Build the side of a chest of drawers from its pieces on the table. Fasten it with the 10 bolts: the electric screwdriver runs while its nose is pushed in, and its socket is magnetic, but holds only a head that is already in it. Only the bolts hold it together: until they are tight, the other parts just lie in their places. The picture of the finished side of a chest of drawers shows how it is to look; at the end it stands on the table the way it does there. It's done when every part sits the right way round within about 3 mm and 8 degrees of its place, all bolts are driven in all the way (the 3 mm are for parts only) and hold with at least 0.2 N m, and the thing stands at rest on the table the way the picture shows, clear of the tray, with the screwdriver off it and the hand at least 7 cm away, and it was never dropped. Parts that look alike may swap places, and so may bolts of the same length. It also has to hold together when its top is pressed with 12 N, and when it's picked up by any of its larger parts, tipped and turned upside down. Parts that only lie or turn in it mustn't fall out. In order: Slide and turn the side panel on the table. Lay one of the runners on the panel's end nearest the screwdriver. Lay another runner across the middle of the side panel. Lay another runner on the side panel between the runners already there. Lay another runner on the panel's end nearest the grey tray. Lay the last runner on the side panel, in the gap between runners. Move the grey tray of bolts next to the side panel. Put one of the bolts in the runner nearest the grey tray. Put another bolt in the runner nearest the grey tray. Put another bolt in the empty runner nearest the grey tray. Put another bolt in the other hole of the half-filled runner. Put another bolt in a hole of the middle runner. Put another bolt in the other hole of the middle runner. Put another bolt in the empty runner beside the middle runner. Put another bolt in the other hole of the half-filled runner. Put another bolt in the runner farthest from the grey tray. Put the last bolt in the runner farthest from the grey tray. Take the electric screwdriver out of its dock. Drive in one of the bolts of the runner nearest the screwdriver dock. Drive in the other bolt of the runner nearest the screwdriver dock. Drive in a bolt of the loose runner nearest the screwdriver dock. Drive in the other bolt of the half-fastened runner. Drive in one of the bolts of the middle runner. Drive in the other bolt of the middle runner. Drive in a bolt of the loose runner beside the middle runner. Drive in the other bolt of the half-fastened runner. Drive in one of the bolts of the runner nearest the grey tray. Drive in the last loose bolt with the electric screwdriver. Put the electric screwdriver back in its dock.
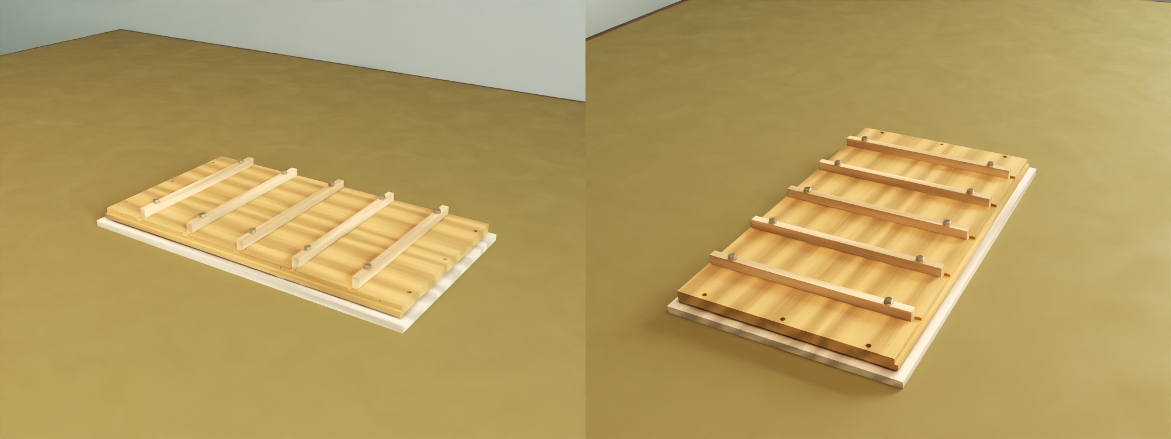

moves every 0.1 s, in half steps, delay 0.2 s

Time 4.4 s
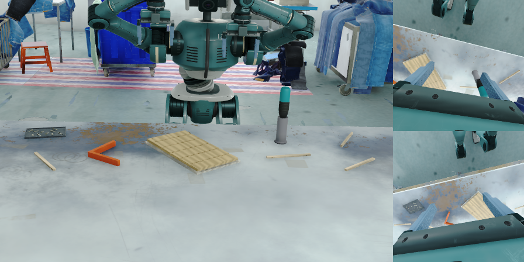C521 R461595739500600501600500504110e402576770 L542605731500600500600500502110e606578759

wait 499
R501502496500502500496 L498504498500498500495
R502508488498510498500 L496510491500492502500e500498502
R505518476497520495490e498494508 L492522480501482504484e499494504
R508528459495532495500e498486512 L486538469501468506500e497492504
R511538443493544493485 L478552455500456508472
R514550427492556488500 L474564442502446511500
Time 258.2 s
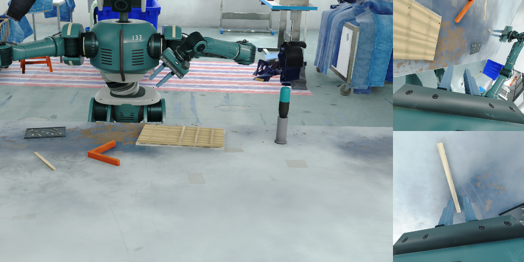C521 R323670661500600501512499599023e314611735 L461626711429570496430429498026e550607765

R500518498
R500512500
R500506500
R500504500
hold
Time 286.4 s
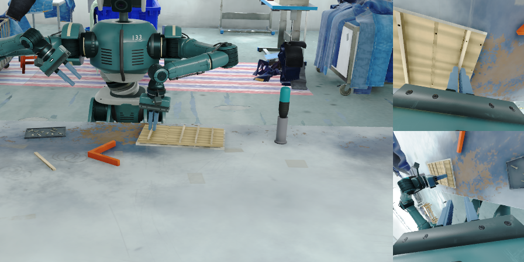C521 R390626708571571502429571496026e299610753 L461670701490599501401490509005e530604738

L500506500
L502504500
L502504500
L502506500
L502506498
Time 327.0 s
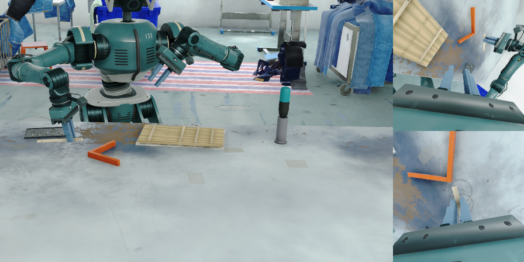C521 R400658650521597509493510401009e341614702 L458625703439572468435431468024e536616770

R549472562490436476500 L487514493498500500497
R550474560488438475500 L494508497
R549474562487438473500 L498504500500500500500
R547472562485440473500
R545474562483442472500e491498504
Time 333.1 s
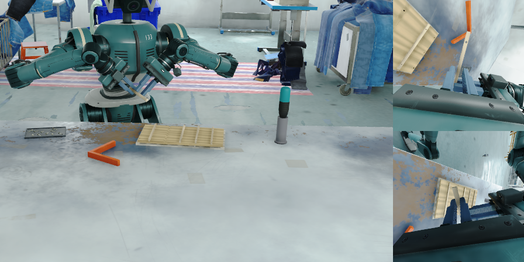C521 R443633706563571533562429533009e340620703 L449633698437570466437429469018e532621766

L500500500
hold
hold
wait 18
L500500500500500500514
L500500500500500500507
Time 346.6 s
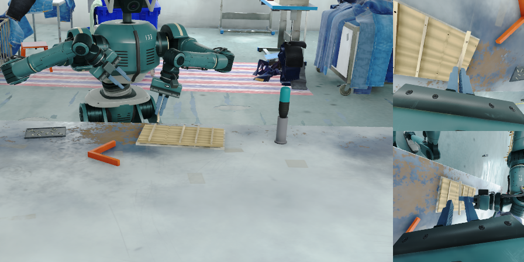C521 R436625703563571533562429533026e336617705 L471659702484599498401484503005e526614761

L508532502501504494500
L502526500
L500520500
L498514500
L498508500
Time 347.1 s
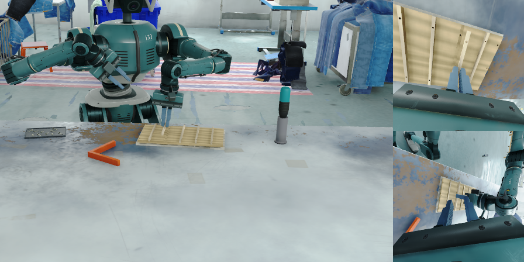C521 R436625703563571533562429533026e336617705 L473667703490600500401490508005e525617760

hold
hold
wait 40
L502502498
L510502492502502500500
L515504485
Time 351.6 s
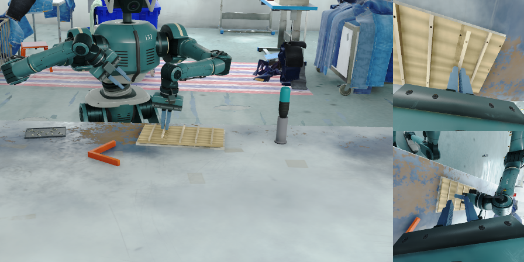C521 R436625703563571533562429533026e336617705 L473669702490599500401490508005e525617760

L510504488
L503506494
L500506500
hold
L502504500
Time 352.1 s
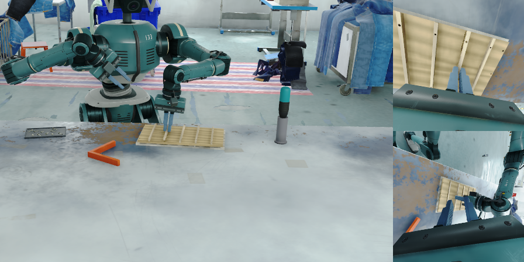C521 R436625703563571533562429533026e336617705 L475670700490599501401490508005e524618760

L502506500
L502506500
L502504500
L502506500
hold
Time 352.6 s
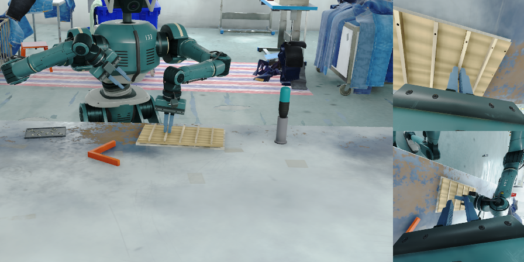C521 R436625703563571533562429533026e336617705 L475671700490599500401490508005e525618760

L504506499
hold
L504504499501500496500
L504502501500500492500
L504502501500500490500
L504504501500500490500
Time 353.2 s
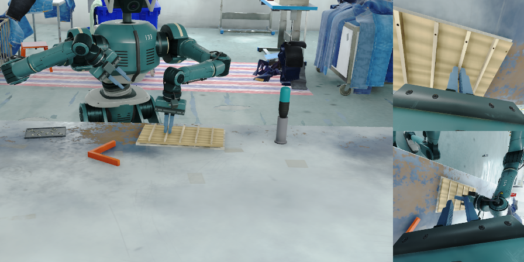C521 R436625703563571533562429533026e336617705 L475671700492600501401492508005e524618760

L502504500500500490500
L502504500500500490500
hold
L500504500
hold
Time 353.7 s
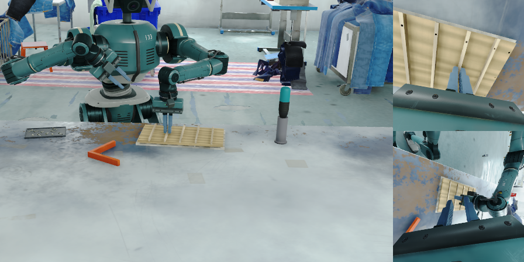C521 R436625703563571533562429533026e336617705 L475671700500600500400500508005e522617758

hold
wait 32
L500504500500500500514
L500504500500500500511
hold
hold
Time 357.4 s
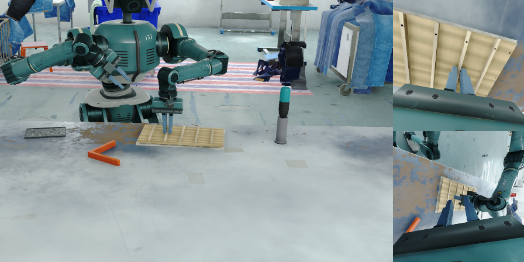C521 R436625703563571533562429533026e336617705 L475672700500600500400500508016e522617758

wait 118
L500498500
L500496500
L500490500
L500484500
L500478500
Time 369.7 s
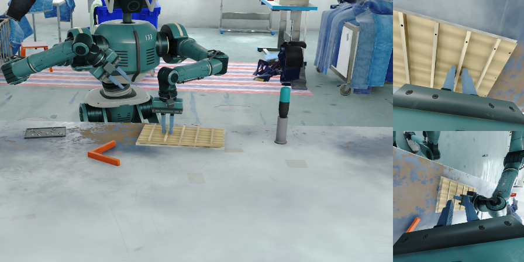C521 R436625703563571533562429533026e336617705 L475671700500600500400500508016e522616758

L500472500
L500462500
L500452502
L500448502
L500448500
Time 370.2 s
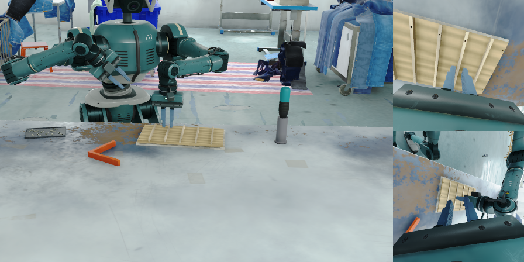C521 R436625703563571533562429533026e336617705 L475663700500600500400500508016e522612758

L500460500
L500472498
L500484498
hold
hold
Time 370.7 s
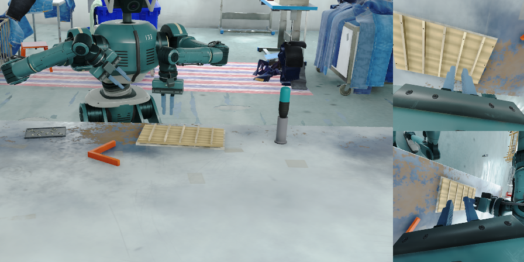C521 R436625703563571533562429533026e336617705 L475652700500600500400500508016e522607758

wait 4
B500501499
B501504493
B502510482
L500500500 B504517471
B506523462
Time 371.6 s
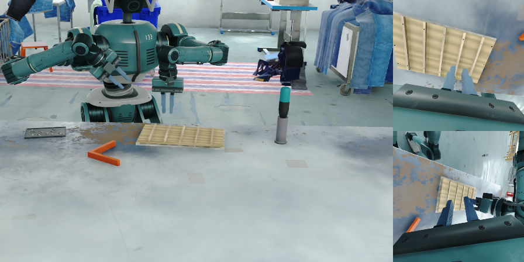C521 R436625703563571532563429532026e335617708 L475652700500600500400500510016e522607756

B507527454
B508530449
B508533445
B508533444
B509533444
